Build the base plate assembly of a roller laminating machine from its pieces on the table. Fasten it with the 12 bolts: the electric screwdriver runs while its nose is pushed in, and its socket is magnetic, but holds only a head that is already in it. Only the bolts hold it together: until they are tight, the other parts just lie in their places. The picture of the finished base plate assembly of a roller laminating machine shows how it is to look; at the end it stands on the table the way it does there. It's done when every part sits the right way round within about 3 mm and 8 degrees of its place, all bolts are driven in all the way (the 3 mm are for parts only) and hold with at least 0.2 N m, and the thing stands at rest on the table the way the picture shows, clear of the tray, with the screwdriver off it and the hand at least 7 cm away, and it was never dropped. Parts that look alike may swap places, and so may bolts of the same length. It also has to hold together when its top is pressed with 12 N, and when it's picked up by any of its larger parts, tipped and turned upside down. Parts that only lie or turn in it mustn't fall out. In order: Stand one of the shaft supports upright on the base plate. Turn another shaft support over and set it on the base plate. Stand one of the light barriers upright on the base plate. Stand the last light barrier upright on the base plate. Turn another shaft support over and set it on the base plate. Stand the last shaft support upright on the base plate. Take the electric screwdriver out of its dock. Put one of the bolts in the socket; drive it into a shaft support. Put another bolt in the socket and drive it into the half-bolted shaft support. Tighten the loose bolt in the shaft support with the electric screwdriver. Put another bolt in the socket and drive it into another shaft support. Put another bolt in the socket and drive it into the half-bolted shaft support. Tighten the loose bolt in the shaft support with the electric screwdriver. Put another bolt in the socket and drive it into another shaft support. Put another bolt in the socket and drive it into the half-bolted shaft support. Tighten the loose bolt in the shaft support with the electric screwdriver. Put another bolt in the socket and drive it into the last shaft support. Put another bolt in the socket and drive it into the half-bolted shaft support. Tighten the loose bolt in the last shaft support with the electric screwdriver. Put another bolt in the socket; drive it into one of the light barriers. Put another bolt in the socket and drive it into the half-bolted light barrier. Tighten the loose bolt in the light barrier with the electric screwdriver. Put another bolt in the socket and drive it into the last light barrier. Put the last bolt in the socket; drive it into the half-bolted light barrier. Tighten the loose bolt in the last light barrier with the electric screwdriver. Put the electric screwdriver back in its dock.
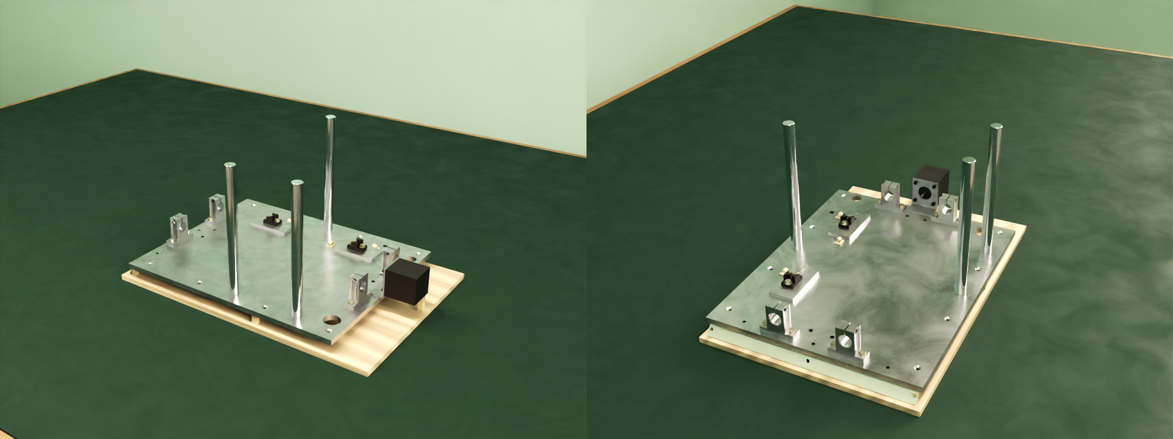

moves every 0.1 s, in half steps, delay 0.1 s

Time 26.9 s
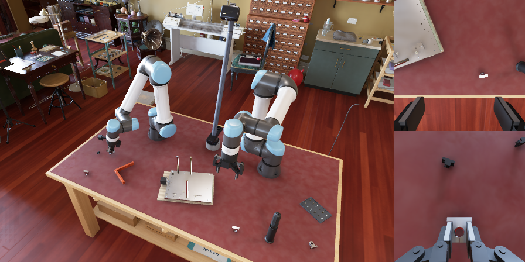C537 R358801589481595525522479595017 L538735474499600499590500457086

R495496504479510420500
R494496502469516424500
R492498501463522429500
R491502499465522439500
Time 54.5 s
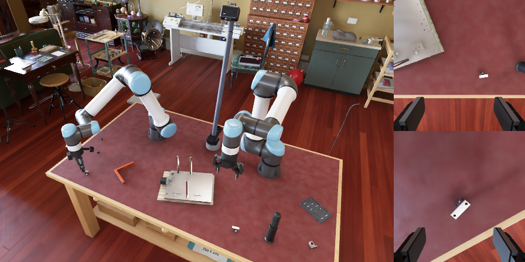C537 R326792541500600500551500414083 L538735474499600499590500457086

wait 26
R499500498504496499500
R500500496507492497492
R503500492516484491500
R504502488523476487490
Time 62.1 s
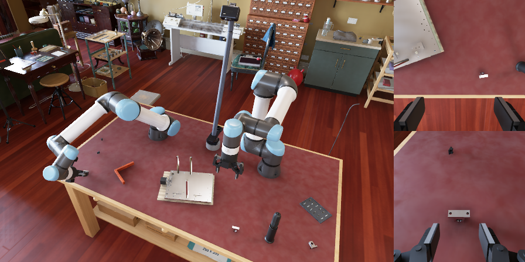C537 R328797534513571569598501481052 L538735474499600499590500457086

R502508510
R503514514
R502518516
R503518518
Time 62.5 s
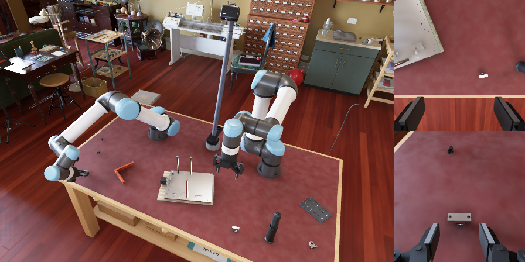C537 R328799536513571570598501481052 L538735474499600499590500457086

R502514514
R502510510499498498482
R502504506
R501502502500500500500
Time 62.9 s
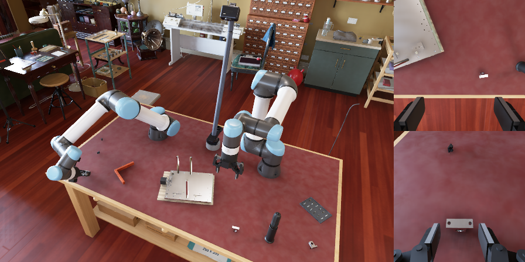C537 R329802539513571570598500481038 L538735474499600499590500457086

R500500500
R500500500500500500490
R500500500500500500490
R500500500500500500490
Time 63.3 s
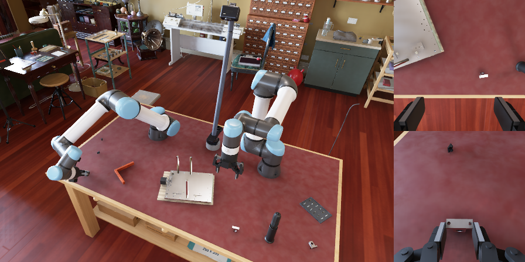C537 R329802539513571569598500481034 L538735474499600499590500457086

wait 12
R500498500
R500494500
R500488500498502501500
R501482502494504500500
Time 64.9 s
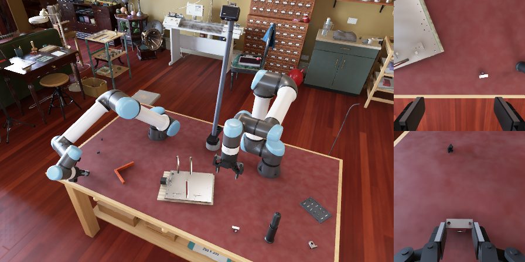C537 R329802539513571569598500481034 L538735474499600499590500457086

R500482504484508498500
R500484506471512497500
R503490507454518497500
R504498509437522499500
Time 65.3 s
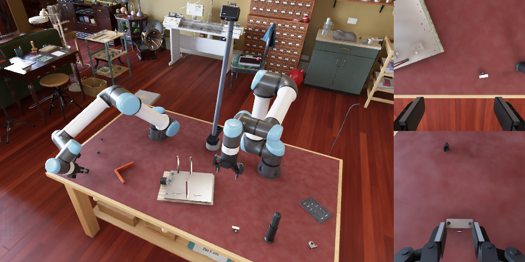C537 R329798540518578560597496476034 L538735474499600499590500457086

R502504510425522502500
R504506509419518509500
R504506509418512516500
R502504510418506522500
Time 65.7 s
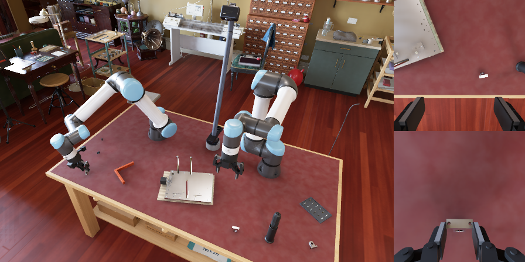C537 R330799542522597511593483467034 L538735474499600499591500457086

R500506511423502529500
R500508511426498536500
R502508510435496537500
R503512507448494532500
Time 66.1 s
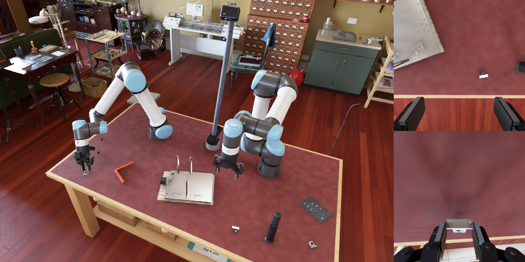C537 R330800544502589455596486476034 L538735474499600499590500457086

R502516506463494526500
R501520504476496516500
R501518502488498507500
R500514500
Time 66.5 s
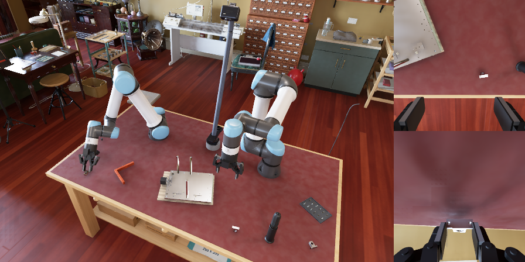C537 R330803546488572432598499482034 L538735474499600499590500457086

hold
R500502500
hold
hold
hold
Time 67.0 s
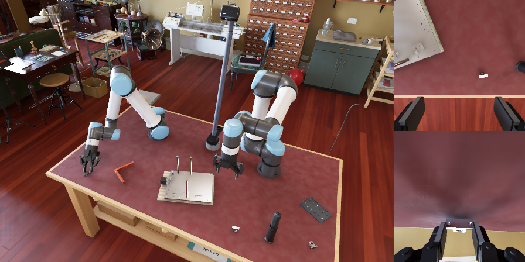C537 R330805546488571430598499482034 L538735474499600499590500457086

hold
R500502500
hold
R500504500
R500506500
R500508500
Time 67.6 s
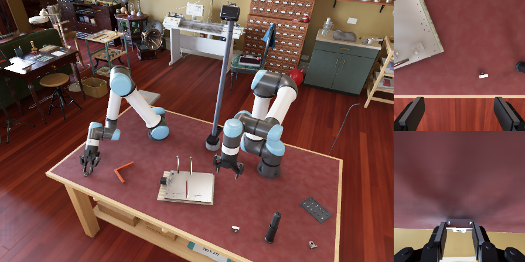C537 R330806546488571431598499482034 L538735474499600499590500457086

R500508500
R500508500500500500500
hold
hold
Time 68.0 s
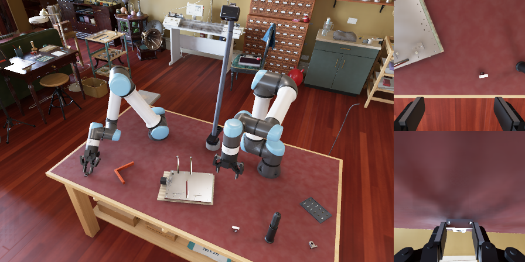C537 R330806546487570430598500482034 L538735474499600499590500457086

hold
hold
R500508500502500499515
hold
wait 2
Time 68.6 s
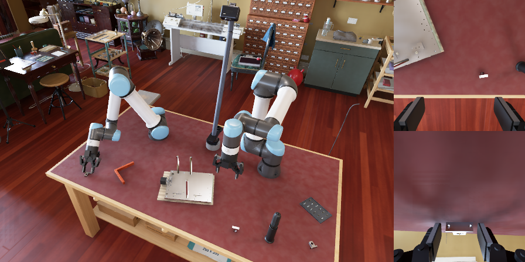C537 R330807546487571430598500482049 L538735474499600499590500457086

hold
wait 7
R498496501
R499492503
R502482506
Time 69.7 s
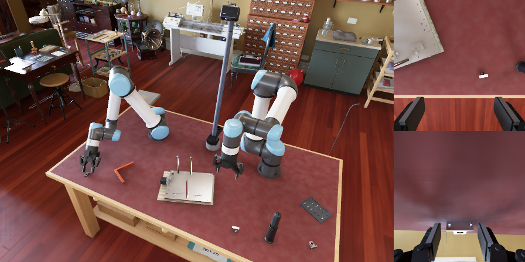C537 R330806546487571430598500482049 L538735474499600499590500457086

R503474507
R501466508
R502462510503500497503
R502466506511502489503
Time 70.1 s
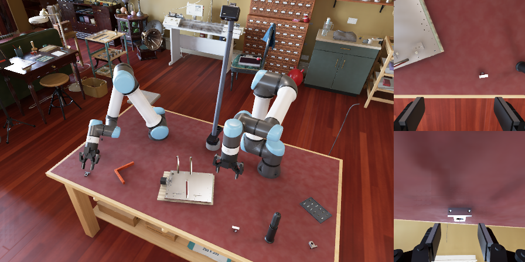C537 R330800548488571430598500482049 L538735474499600499590500457086

R499474498519504484491
R497486488533504476500
R499494481546504469496
R498498475558504468500
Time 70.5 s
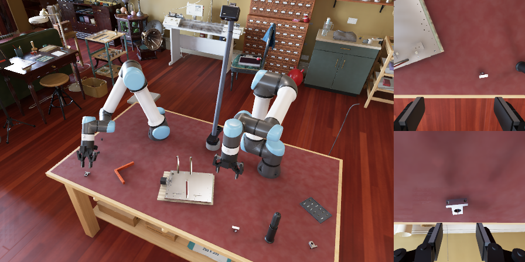C537 R330796546498583445597488478040 L538735474499600499590500457086

R498500473565502469496
R498500473567500473500
R498502473568496477500
R498504473569492485500
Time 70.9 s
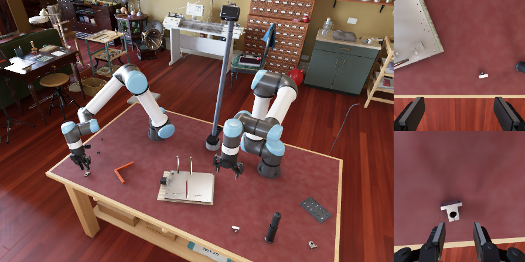C537 R330796540517598488593480469037 L538735474499600499590500457086

R495504472572486490500
R493504473571482495500
R494508474568480498503
R496512480559478502500
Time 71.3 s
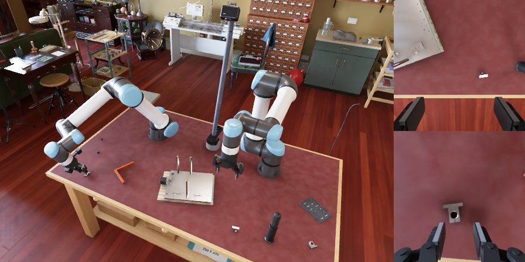C537 R328796534521589540595491471037 L538735474499600499590500457086

R496516489546480503500
R497518499533486502495
R499520509522492502500
R502516510
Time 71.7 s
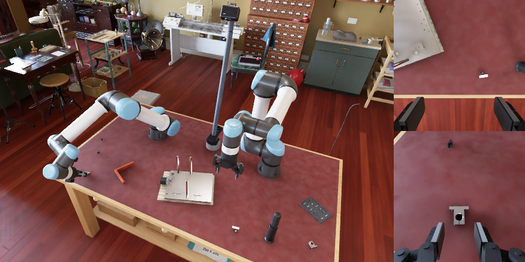C537 R328798533513573567598500481034 L538735474499600499590500457086

R503512507
R500506504500498500500
hold
hold
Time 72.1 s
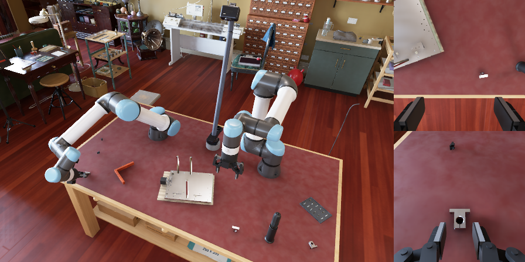C537 R328801534511571570599501483035 L538735474499600499591500457086

L500500500
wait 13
R501502502500502500500
R502506506500504500500
R503510512502504499500
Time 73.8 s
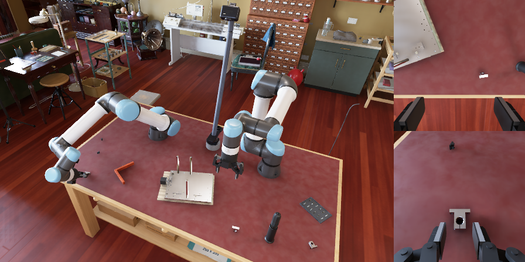C537 R328801535512571570598501482035 L538735474499600499590500457086

R502514516502504499500
R502516516
R504516516
R503514514
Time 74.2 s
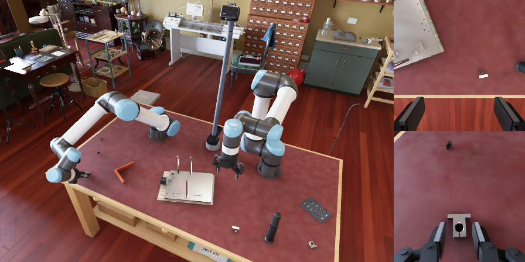C537 R329804538514570570598500480035 L538735474499600499590500457086

R502510510500500500482
hold
hold
hold
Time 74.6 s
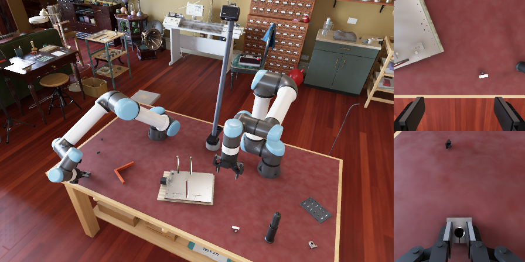C537 R329806540514570570598500480018 L538735474499600499590500457086

R500500500498500501491
R500500500498500501491
R500502500500500500491
hold
